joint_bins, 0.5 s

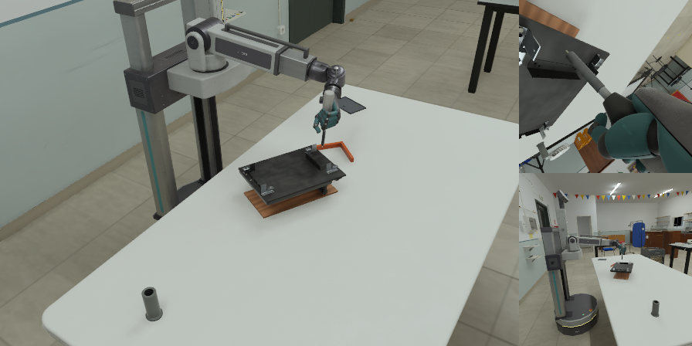R joints -4 82 96 -68 -75 -18, 647 -169 244, -30 -94 -13, 85 -21 -48, 0, tips 36 65 102, 19 32 74, 5 29 74, -8 26 68, -21 27 68. Torso joints 675. Base. Camera 1379 -1503 1103, -49 66 -57, 82 56 -4

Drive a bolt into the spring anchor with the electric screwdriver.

143 132 138 129 126 143 0 128 128 128 128 128 128 128 128 128 128 128 128 127 128 129 128 128 128 128
